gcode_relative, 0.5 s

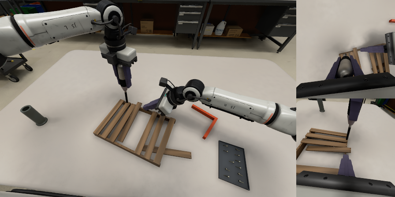R 508 58 41, 22 65 -73, 95 -31 1, 0. L 544 158 159, 4 -1 -100, -40 -92 -1, 36. Base. Head 6 48. Camera 146 8 510, 67 7 -74, 11 -99 0

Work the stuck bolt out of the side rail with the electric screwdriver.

T2 G91 G1 X0.0 Y0.0 Z0.0 A0.0 B0.0 C0.0 S0.5
